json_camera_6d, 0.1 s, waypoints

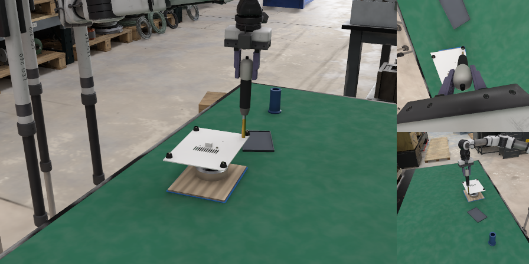R 124 -151 1312, -1 91 41, 95 13 -27, 35. Base. Camera 670, -1 -92 -40
{"arm": {"position": [0.124, -0.151, 1.312], "rotation": [0.299, -0.385, 0.873, 0.954, 0.126, -0.271], "gripper": 0.035}, "base": [0.000, 0.000, 0.000]}

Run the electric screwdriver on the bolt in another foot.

{"arm": {"position": [0.127, -0.149, 1.311], "rotation": [0.300, -0.379, 0.875, 0.954, 0.112, -0.278], "gripper": 0.025}, "base": [0.000, 0.001, 0.000]}
